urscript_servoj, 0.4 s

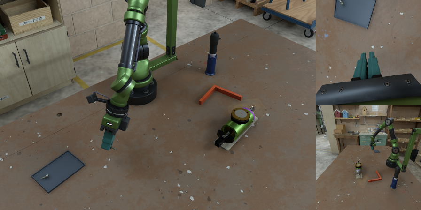R joints 17 17 -29 120 -24 38 -79, 250 -308 103, -3 -35 -94, -60 76 -26, 8. Camera 884 -635 871, -58 49 -65, 65 76 0
servoj([0.2885, 0.2982, -0.5025, 2.0943, -0.4193, 0.6617, -1.3737])
rq_move(234)

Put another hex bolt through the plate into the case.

servoj([-0.1821, 0.2994, -0.5925, 2.1380, -0.8465, 0.7228, -0.8799])
rq_move(255)
